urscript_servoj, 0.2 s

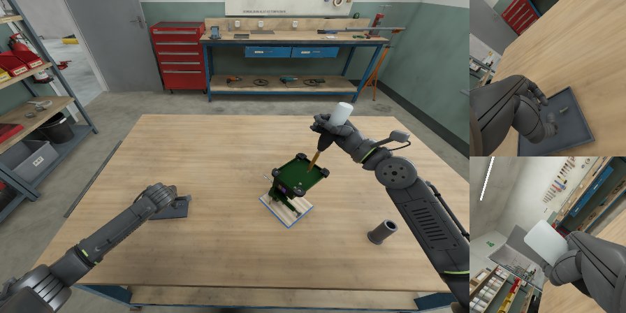R joints 13 47 -4 116 86 -23 68, 547 -214 405, 29 94 15, 96 -29 -2, 0, tips 15 43 98, 17 45 104, 4 35 100, -11 40 102, -25 56 92. L joints 24 39 -44 98 14 -69 61, 533 231 36, 0 -4 -100, -96 -29 1, 6, tips 14 -26 90, 15 -53 91, 6 -36 62, -8 -34 56, -18 -33 50. Torso joints 756. Base. Camera 136 -1 670, 72 0 -69, 0 -100 0
servoj([0.2215, 0.8224, -0.0645, 2.0169, 1.5021, -0.4021, 1.1798]) # right
rq_move(255) # right
set_thumb([0.015, 0.043, 0.098]) # right
set_index([0.017, 0.045, 0.104]) # right
set_middle([0.004, 0.035, 0.100]) # right
set_ring([-0.011, 0.040, 0.102]) # right
set_little([-0.025, 0.056, 0.092]) # right
servoj([0.4267, 0.6761, -0.7636, 1.7050, 0.2472, -1.1993, 1.0706]) # left
rq_move(236) # left
set_thumb([0.014, -0.026, 0.090]) # left
set_index([0.015, -0.053, 0.091]) # left
set_middle([0.006, -0.036, 0.062]) # left
set_ring([-0.008, -0.034, 0.056]) # left
set_little([-0.018, -0.033, 0.050]) # left
set_torso([0.756])
set_base([0.000, 0.000, 0.0000])

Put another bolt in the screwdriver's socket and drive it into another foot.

servoj([0.2313, 0.8729, -0.0129, 1.9183, 1.6464, -0.4720, 0.9724]) # right
set_thumb([0.022, 0.068, 0.080]) # right
set_index([0.016, 0.017, 0.087]) # right
set_middle([0.004, 0.035, 0.099]) # right
set_ring([-0.010, 0.039, 0.102]) # right
set_little([-0.024, 0.056, 0.092]) # right
servoj([0.4353, 0.6586, -0.7795, 1.6860, 0.2061, -1.2132, 1.0712]) # left
set_index([0.014, -0.052, 0.091]) # left
set_ring([-0.008, -0.033, 0.055]) # left
set_little([-0.017, -0.033, 0.050]) # left
set_base([0.000, 0.000, -0.0001])
